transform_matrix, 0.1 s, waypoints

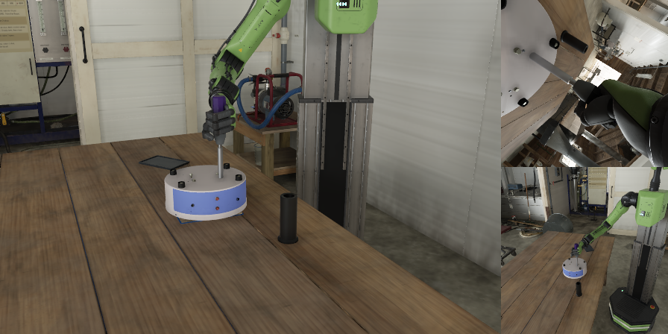R 538 -401 230, 77 -62 -16, 60 79 -15, 0, tips 35 64 103, 20 37 69, 6 37 68, -9 33 64. Base. Camera 1683 -237 508, -95 -4 -31, -4 100 -1
matrix: -0.214 0.599 0.771 0.538 -0.018 0.787 -0.617 -0.401 -0.977 -0.146 -0.158 0.230; gripper: 0.000; thumb: 0.035 0.064 0.103; index: 0.020 0.037 0.069; middle: 0.006 0.037 0.068; ring: -0.009 0.033 0.064
base: 0.000 0.000 0.000

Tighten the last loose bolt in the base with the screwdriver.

matrix: -0.220 0.596 0.772 0.541 -0.024 0.788 -0.615 -0.403 -0.975 -0.154 -0.159 0.227; thumb: 0.033 0.067 0.101; index: 0.021 0.044 0.055; middle: 0.005 0.046 0.057; ring: -0.010 0.041 0.051
base: 0.000 0.000 -0.001
